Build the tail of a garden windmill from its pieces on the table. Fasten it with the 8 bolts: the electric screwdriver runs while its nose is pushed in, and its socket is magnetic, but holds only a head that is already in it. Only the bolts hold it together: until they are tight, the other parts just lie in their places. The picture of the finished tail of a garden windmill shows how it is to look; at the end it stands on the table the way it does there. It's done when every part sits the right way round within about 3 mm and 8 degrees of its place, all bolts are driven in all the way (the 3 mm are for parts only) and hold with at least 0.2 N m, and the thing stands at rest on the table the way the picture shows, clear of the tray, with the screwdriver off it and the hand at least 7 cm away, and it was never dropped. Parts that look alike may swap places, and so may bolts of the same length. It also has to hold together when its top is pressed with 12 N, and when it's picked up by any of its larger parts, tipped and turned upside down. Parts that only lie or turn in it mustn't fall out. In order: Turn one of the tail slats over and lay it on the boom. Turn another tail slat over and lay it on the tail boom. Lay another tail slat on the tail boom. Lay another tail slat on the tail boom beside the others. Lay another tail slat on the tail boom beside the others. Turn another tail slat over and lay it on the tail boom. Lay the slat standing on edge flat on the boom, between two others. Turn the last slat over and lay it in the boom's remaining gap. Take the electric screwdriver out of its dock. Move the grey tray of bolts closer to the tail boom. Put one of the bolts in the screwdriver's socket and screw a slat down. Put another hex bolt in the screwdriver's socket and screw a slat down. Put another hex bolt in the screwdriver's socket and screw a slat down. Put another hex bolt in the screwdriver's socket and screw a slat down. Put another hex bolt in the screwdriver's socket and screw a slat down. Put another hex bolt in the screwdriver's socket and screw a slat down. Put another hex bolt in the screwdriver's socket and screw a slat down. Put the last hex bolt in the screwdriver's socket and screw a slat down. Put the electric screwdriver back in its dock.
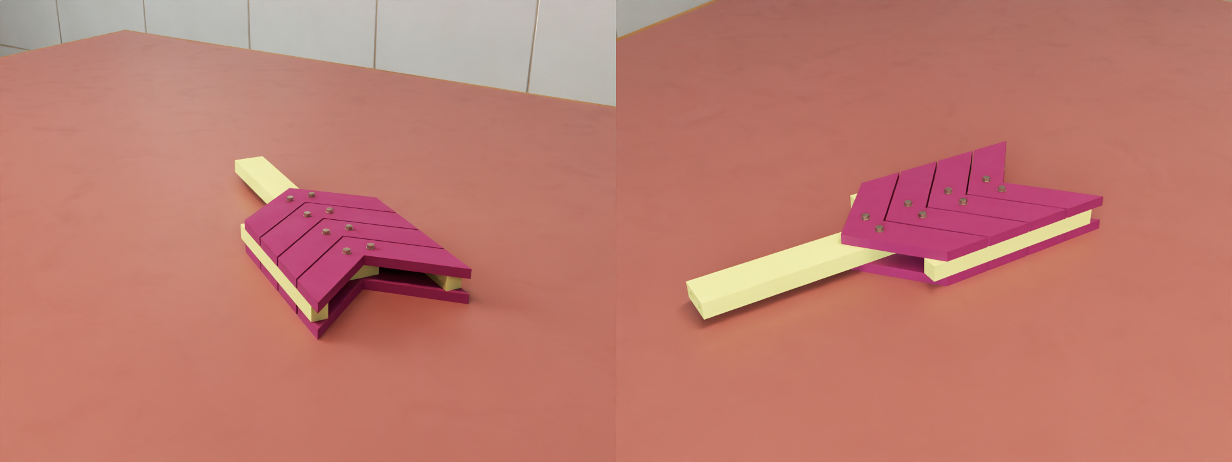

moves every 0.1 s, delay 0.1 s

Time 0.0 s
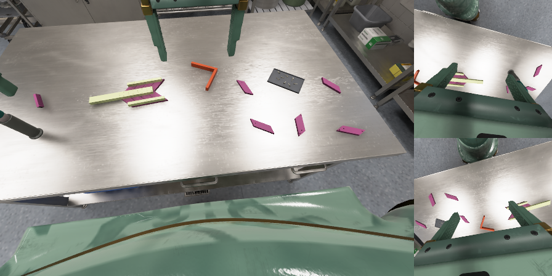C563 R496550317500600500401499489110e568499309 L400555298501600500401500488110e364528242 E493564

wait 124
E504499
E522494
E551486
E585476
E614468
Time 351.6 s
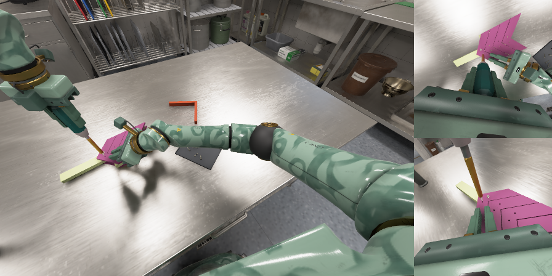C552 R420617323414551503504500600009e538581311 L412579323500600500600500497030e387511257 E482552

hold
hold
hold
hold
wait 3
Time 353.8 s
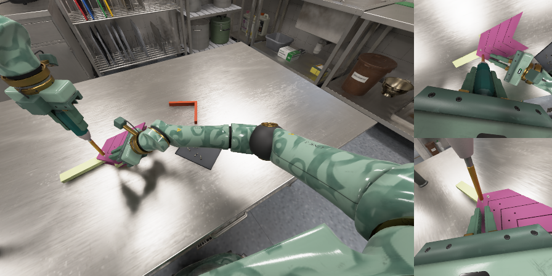C552 R420617323414551503504500600009e538581311 L413582323499600500600501497030e387512258 E482552

hold
L500501500
L500503500
L500504500
L500504500
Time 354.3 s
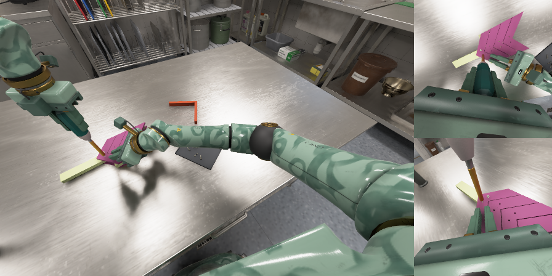C552 R420617323414551503504500600009e538581311 L412583323500600500600500497030e387513258 E482552

L500504499
L500506499
R500504500
L500503500
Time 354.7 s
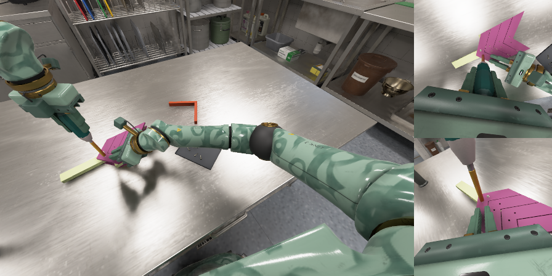C551 R420617323414551503504500600009e538581311 L412585323499600500600501497030e386514258 E482552

L500503500
L500504500
hold
L500504500
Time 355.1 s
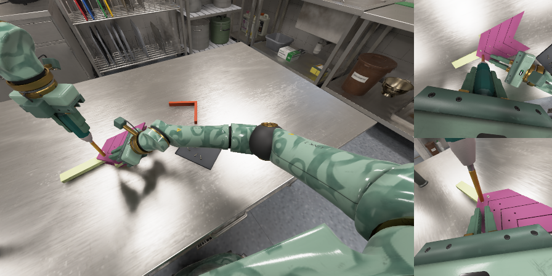C551 R420617323414551503504500600009e538581311 L412585323499600500600501497030e386514258 E482552

L500504500
hold
L500505500
hold
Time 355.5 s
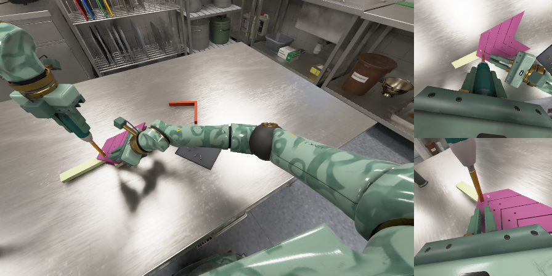C551 R420617323414551503504500600009e538581311 L412585324499600500600501497030e387514259 E482552

hold
hold
hold
hold
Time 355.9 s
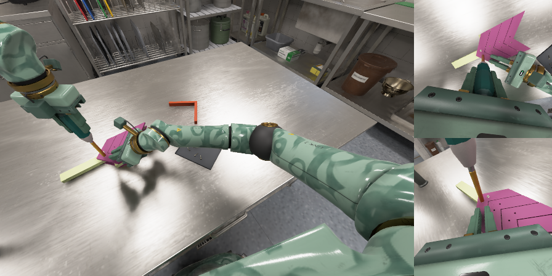C551 R420617323414551503504500600009e538581311 L412585324499600500600501497030e387514259 E482552

hold
L500504500
L500505500
hold
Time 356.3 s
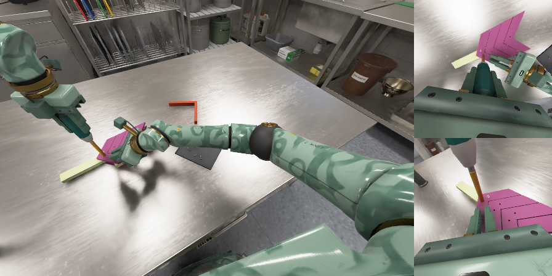C551 R420617323414551503504500600009e538581311 L412585324499600500600501497030e387514259 E482552

hold
hold
hold
hold
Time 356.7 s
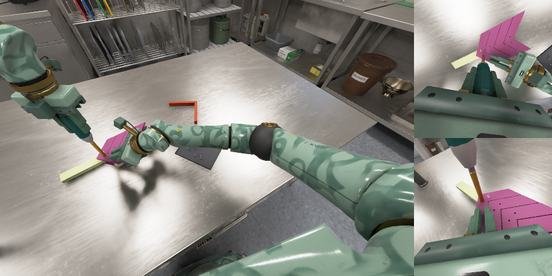C551 R420617323414551503504500600009e538581311 L412585324499600500600501497030e387514259 E482552

hold
hold
L500505500
hold
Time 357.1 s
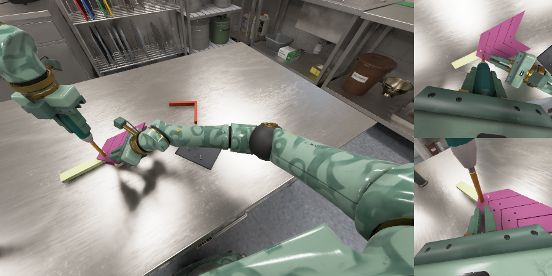C551 R420617323414551503504500600009e538581311 L412585324499600500600501497030e387514259 E482552

hold
hold
hold
hold
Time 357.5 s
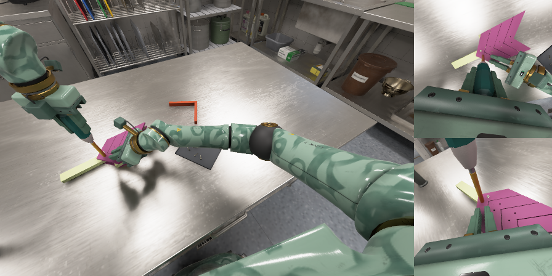C551 R420617323414551503504500600009e538581311 L412586324499600500600501497030e387514259 E482552

hold
hold
hold
L500505500
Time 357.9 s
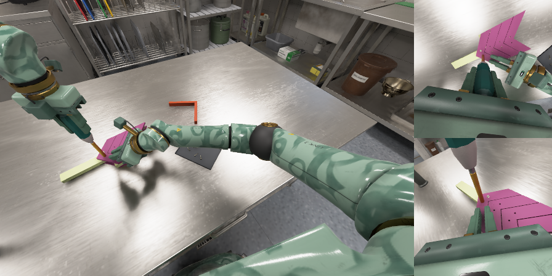C551 R420617323414551503504500600009e538581311 L412586324499600500600501497030e387514259 E482552

hold
hold
hold
hold
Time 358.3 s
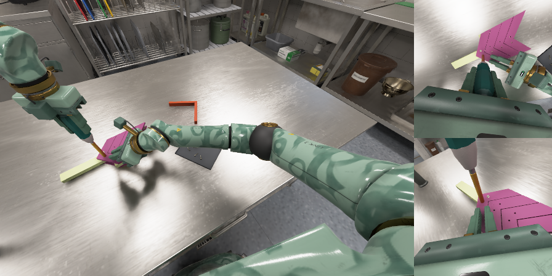C551 R420617323414551503504500600009e538581311 L412586324499600500600501497030e386514259 E482552

hold
hold
hold
L500505500
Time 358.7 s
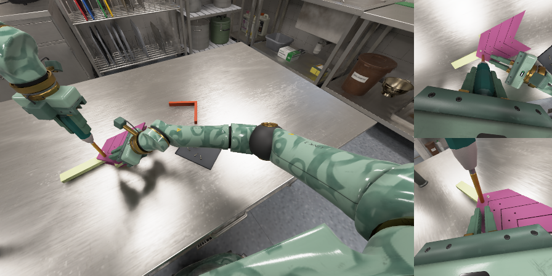C551 R420617323414551503504500600009e538581311 L412586324499600500600501497030e386514259 E482552

hold
hold
hold
hold
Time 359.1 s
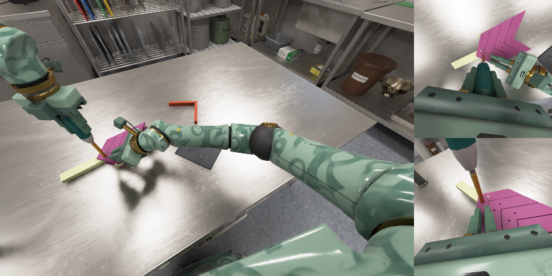C551 R420617323414551503504500600009e538581311 L412586324499600499600501498030e386514259 E482552

hold
hold
hold
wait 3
Le485539498
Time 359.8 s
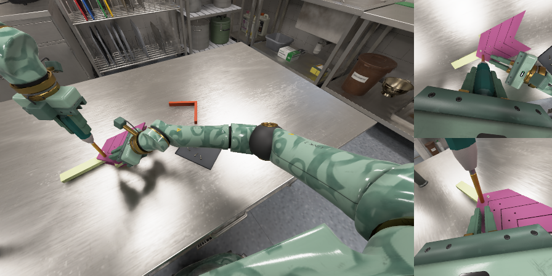C551 R420617323414551503504500600009e538581311 L412586324499600500600501497030e386514259 E482552

hold
hold
L499503499
L500500499
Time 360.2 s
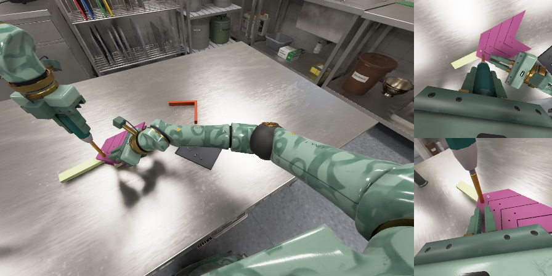C551 R420617323414551503504500600009e538581311 L413585323499600499600501497030e383523258 E482552

L500497500
L500493500
L500488500
R502503500 L501482501500500499500
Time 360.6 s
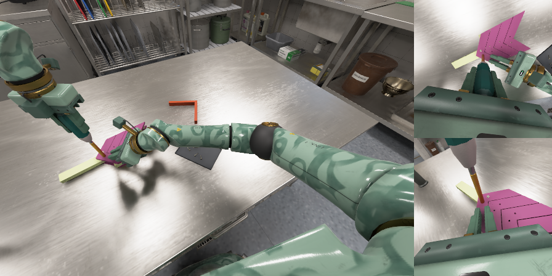C552 R420616323414551503504500600009e538581311 L413584323500600500600500497030e383522257 E482552

R504501500 L501481501500500498500
R508496500 L500483503500500494500
R513490499 L499486504500500490500
R519483499501499499500 L499491506500500486500
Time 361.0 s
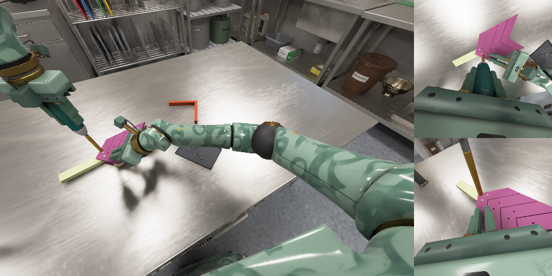C552 R422616323415552503504500600009e540581311 L413576324505600499600495497030e384519257 E482552

R526481500502499498500 L500495507500500483500
R532483501506495495500e527479515 L499497508499500482500
R536488503512490491500 L498496508499500482500
R535493505518484487500 L499496507500500483500
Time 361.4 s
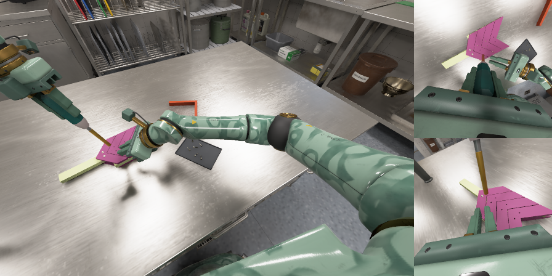C552 R432609323417555503500495600009e551576316 L412574327529596498596471497030e383523257 E482552

R532498507522480483500 L499497506500500485500
R530500508523475480500 L499498504500500489500
R531502509524471478500 L500498502500500493500
R529502509524468478500 L501498501500500496500
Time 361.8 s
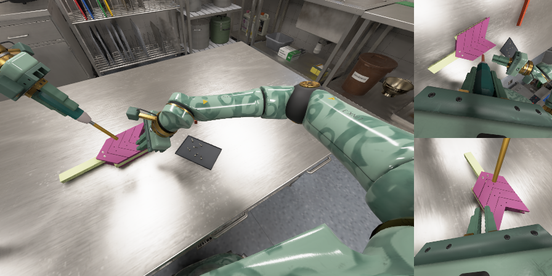C552 R447607326432573501468468589009e556559324 L412573330550587498587450498030e383528259 E482552

R528502509522465479500
R526502508518465480500
R525502508515465481500 L500499499
R524504507513463481500
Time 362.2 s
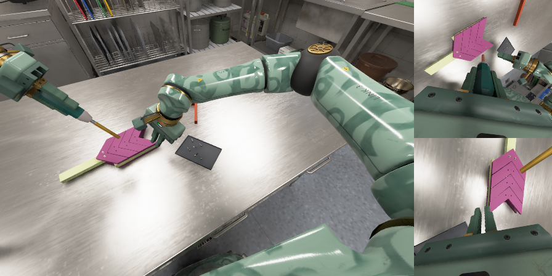C552 R459609330457590500421462548009e553542326 L412573331553585498585447498030e383529259 E482552

R523506507512461482500 L500499499
R522507506509460484500
R521508505506461485500
R521510506504466487500
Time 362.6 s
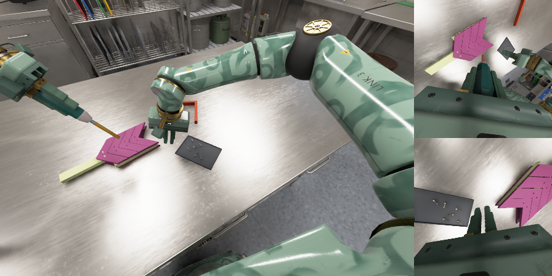C552 R469611333482598499402482489009e547534325 L412573330553585498585447498030e383529259 E482552

R520511507503472489500
R519512506502480492500
R516512504501490496500
R512510503500497498500
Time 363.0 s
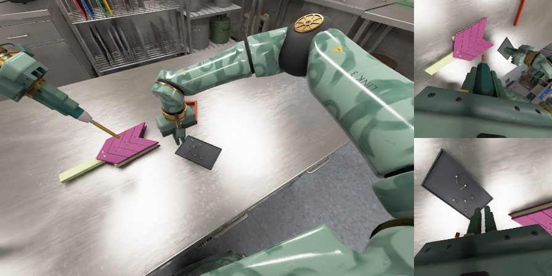C552 R477616336498600499415498448009e544532324 L412573330553585498585447498030e383529259 E482552

R508507502
R505504501500500500500
hold
hold
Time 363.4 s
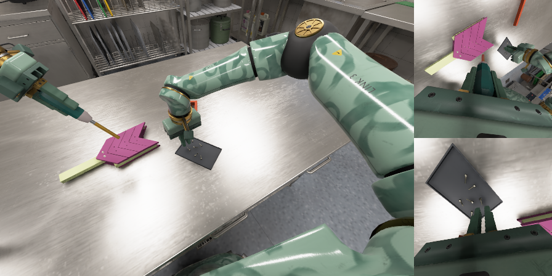C552 R481620337500600499416500445009e546534325 L412573330553585498585447498030e383529259 E482552

R500499500
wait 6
R501501498500499500500
R502504497
R503507497500499500500
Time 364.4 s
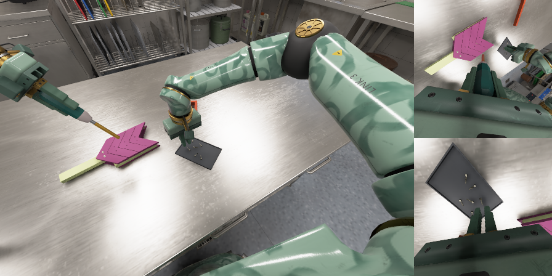C552 R481620337500600499416499445009e546534325 L412573330553585498585447498030e383529259 E482552

R503508496500498500500
R502508497
R501507498
R500505499
